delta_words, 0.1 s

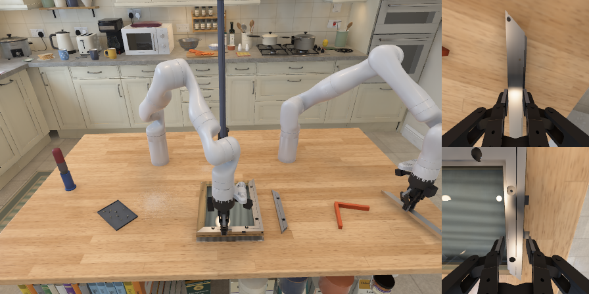R -2 731 677, 0 100 1, 1 1 -100, 37. L 716 746 784, 0 100 0, 94 0 33, 23. Camera 798, -1 52 86, 100 2 0

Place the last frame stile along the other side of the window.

R right 0 open 6 L left 5 up 32 ccw 2 tipleft 1 close 23
